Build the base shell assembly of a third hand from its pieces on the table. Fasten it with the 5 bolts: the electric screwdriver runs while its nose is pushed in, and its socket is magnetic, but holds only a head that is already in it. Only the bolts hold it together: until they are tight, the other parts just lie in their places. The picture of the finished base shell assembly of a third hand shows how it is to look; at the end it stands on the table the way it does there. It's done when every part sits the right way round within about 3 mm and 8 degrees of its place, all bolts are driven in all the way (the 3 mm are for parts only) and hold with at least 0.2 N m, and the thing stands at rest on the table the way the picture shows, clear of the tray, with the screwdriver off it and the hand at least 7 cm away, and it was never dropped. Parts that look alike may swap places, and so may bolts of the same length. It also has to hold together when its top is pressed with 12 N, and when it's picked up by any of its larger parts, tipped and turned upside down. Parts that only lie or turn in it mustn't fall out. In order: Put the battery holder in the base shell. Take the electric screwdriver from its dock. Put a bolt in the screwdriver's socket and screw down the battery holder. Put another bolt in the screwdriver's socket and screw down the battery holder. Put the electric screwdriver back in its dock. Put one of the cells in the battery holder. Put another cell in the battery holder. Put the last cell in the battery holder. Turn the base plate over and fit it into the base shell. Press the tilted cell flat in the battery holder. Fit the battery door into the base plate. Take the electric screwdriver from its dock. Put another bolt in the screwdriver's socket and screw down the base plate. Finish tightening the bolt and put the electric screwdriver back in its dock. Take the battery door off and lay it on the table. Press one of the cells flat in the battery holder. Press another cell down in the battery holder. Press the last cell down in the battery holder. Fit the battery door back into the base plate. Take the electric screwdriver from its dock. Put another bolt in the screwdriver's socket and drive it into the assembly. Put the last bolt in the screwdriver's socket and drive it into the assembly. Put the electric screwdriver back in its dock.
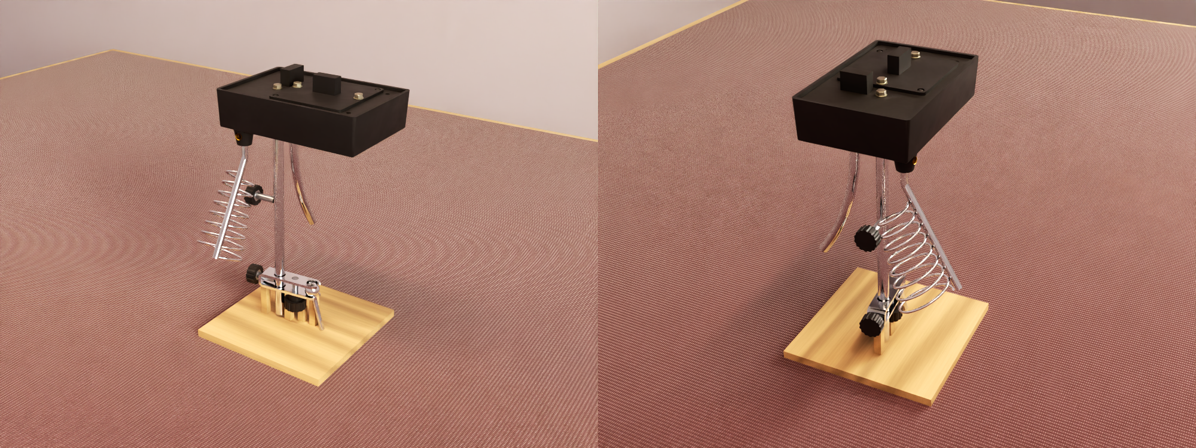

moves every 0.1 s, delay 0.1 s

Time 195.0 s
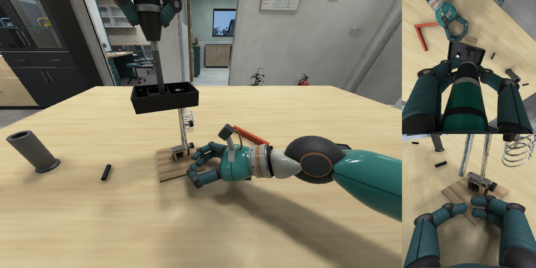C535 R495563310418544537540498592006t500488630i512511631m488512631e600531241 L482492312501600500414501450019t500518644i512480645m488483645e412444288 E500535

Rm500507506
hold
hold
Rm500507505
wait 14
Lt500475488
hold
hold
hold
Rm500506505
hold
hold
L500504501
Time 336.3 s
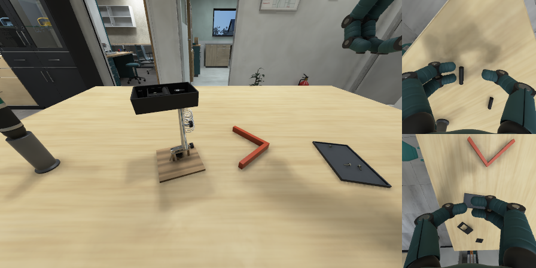C535 R564504309502600499501501600006t500488629i512511631m488511631e620470267 L343562281500600500425500566042t500530629i512471630m488471631e361455227 E500535

L510504509500501500500
L512507510
L512509509500501500500
L508509506
L503509502
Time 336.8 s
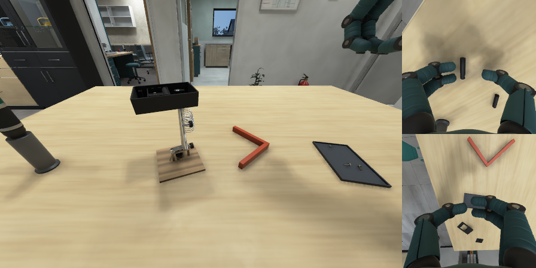C535 R564504309502600499501501600006t500488629i512511631m488511631e620470267 L349565285500600500426500567042t500530629i512471630m488471631e361458230 E500535

L500506500
hold
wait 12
L499500500
L499501500
hold
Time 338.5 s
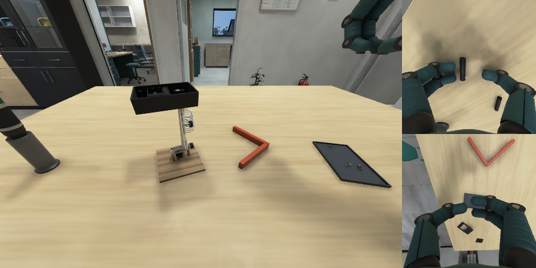C535 R564504309502600499501501600006t500488629i512511631m488511631e620470267 L349567286500600500426500567042t500530629i512471630m488471631e361460231 E500535

hold
Lt500495500i500505500m500505499
hold
Li500505500m500505500
Lt500497500i500505500m500505500
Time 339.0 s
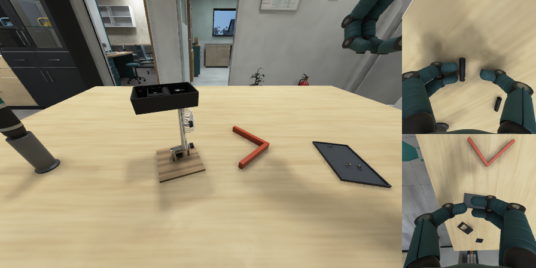C535 R564504309502600499501501600006t500488629i512511631m488511631e620470267 L349568285500600500426500567035t500526629i512474630m488475630e361460231 E500535

Li500505500m500505500
Lt500498500i500505500m500505500
Lt500497500i500505500m500505500
Lt500497500i500505500m500505500
Lt500496500i500505500m500505500
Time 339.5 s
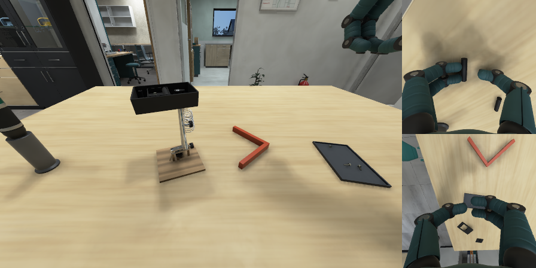C535 R564504309502600499501501600006t500488629i512511631m488511631e620470267 L349568285500600500426500567025t500523629i512481630m488481630e361460231 E500535

Lt500496500i500505500m500505500
Lt500496500i500505500m500505500
Lt500496500i500505500m500505500
Lt500496500i500505500m500505500
Lt500496500i500505500m500505500
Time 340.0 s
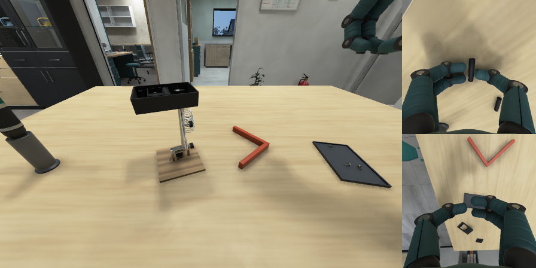C535 R564504309502600499501501600006t500488629i512511631m488511631e620470267 L349567285500600500426500567012t500517630i512488630m488488630e361460231 E500535

Lt500496500i500505500m500505500
Lt500495500i500505500m500505500
Lt500495500i500504500m500504500
Lt500499499i500501499m500501499
Lt500497497i500503498m500503498
